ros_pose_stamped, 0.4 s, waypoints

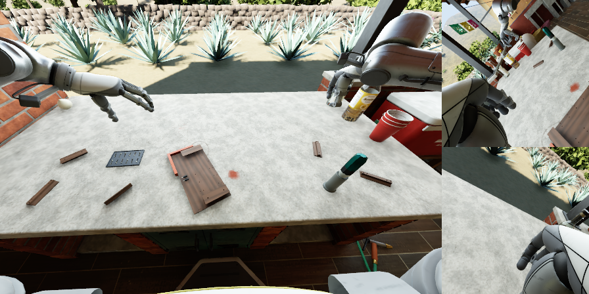R 620 -432 277, -1 1 -100, 95 -32 -2, 28, tips 15 20 122, 16 82 124, 7 47 80, -11 43 71. L 553 264 288, 25 -19 -95, -21 95 -24, 104, tips 9 10 133, 25 -113 135, 6 -113 135, -11 -113 132. Base. Camera 135 -4 553, 69 -3 -72, -4 -100 0
right_pose: {position: {x: 0.6196, y: -0.4319, z: 0.2766}, orientation: {x: -0.813, y: -0.582, z: 0.003, w: 0.008}}
right_gripper: {position: 0.0283}
right_thumb: {thumb_x: 0.0147, thumb_y: 0.0200, thumb_z: 0.1219}
right_index: {index_x: 0.0164, index_y: 0.0819, index_z: 0.1237}
right_middle: {middle_x: 0.0069, middle_y: 0.0469, middle_z: 0.0802}
right_ring: {ring_x: -0.0110, ring_y: 0.0435, ring_z: 0.0709}
left_pose: {position: {x: 0.5528, y: 0.2640, z: 0.2875}, orientation: {x: -0.121, y: 0.980, z: -0.109, w: 0.112}}
left_gripper: {position: 0.1037}
left_thumb: {thumb_x: 0.0087, thumb_y: 0.0102, thumb_z: 0.1330}
left_index: {index_x: 0.0246, index_y: -0.1126, index_z: 0.1345}
left_middle: {middle_x: 0.0064, middle_y: -0.1129, middle_z: 0.1350}
left_ring: {ring_x: -0.0113, ring_y: -0.1130, ring_z: 0.1317}
base: {forward: 0.0000, left: 0.0000, turn_left: 0.000}

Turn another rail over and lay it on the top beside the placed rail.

right_pose: {position: {x: 0.6215, y: -0.4575, z: 0.2209}, orientation: {x: -0.667, y: -0.744, z: -0.003, w: 0.016}}
right_gripper: {position: 0.0276}
right_thumb: {thumb_x: 0.0147, thumb_y: 0.0201, thumb_z: 0.1229}
right_index: {index_x: 0.0164, index_y: 0.0805, index_z: 0.1237}
right_middle: {middle_x: 0.0062, middle_y: 0.0470, middle_z: 0.0797}
right_ring: {ring_x: -0.0110, ring_y: 0.0442, ring_z: 0.0704}
left_pose: {position: {x: 0.5530, y: 0.2642, z: 0.2873}, orientation: {x: -0.121, y: 0.980, z: -0.109, w: 0.112}}
left_thumb: {thumb_x: 0.0087, thumb_y: 0.0097, thumb_z: 0.1329}
left_index: {index_x: 0.0245, index_y: -0.1123, index_z: 0.1344}
left_middle: {middle_x: 0.0064, middle_y: -0.1130, middle_z: 0.1350}
